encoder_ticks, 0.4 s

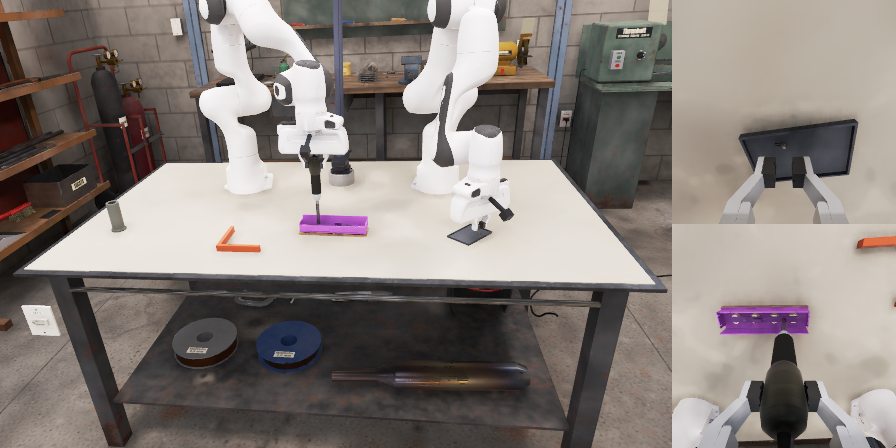R joints 31 1 12 135 -1 43 -133, 432 -19 221, 1 -1 -100, -6 -100 1, 35. L joints -19 18 3 154 -6 9 27, 448 459 37, 0 0 -100, 61 -79 0, 14. Camera 1770 240 674, -89 -14 -43, -13 99 -5
2398,2065,2184,3582,2033,2542,537,35,1835,2248,2082,3798,1985,2145,2358,14

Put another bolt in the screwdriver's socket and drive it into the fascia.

2397,2069,2184,3586,2034,2530,536,0,1835,2248,2082,3798,1985,2145,2358,14
